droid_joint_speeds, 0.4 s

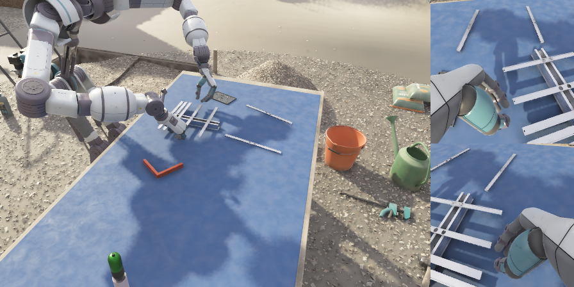R joints 77 60 -76 104 74 -50 55, 652 -216 56, -34 45 -82, 93 1 -37, 12, tips 21 41 153, 34 74 155, 9 74 154. L joints 107 54 -115 106 74 -35 72, 649 157 57, -33 -45 -83, -93 -1 38, 12, tips 21 -42 153, 33 -74 155, 9 -74 154. Torso joints 484. Base. Camera 1241 -1423 968, -24 77 -59, 95 31 2

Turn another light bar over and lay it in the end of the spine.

[-0.02, -0.04, -0.02, -0.01, -0.06, 0.03, 0.04, 0.90, 0.000, 0.000, 0.000, 0.000, 0.000, 0.000, 0.000, 0.000, 0.000, -0.06, -0.04, 0.01, -0.02, -0.09, 0.03, 0.07, 0.90, 0.000, 0.000, 0.000, 0.000, 0.000, 0.000, 0.000, 0.000, 0.000, 0.000, 0.000, 0.000, 0.000]
